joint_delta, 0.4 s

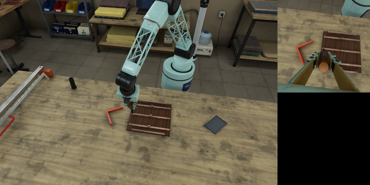R joints 74 36 97 -10 64 -18, 167 -685 168, -22 23 -95, 77 64 -3, 30. Torso joints 10. Base. Camera 856 -1169 1120, -56 45 -70, 63 78 0

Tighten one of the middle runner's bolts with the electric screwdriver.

R499500487501514499471
